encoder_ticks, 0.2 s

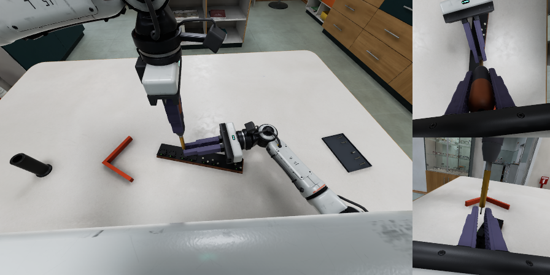R joints 15 20 -29 88 -73 69 -85, 395 45 78, -9 99 -10, 100 9 0, 13. L joints 99 24 -84 105 -79 97 -7, 393 54 222, 0 0 -100, -100 0 0, 32. Torso joints 325. Base. Camera 141 -4 522, 56 -3 -83, -5 -100 0
2222,2275,1717,3053,1220,2832,1082,13,3175,2316,1097,3247,1148,3156,1968,32,325,0,0,2048

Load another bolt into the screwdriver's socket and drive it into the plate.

2219,2283,1722,3057,1226,2837,1082,13,3177,2315,1098,3246,1149,3157,1968,22,326,0,0,2048
